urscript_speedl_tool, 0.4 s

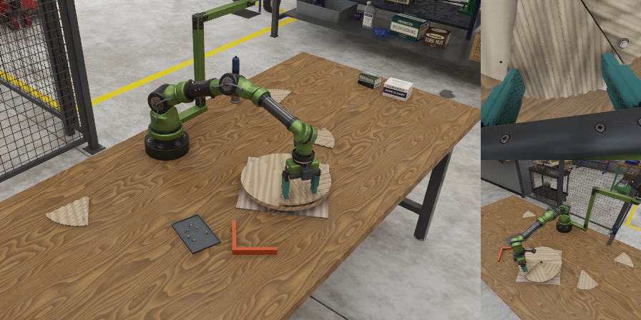R 207 1010 1292, 0 100 2, 96 -1 28, 88. Camera 1079, 1 57 82, 100 -2 0

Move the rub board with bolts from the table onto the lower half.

speedl(in_tool([0.006, 0.000, 0.018, 0.00, 0.00, 0.00]), a=5)
rq_move(0)
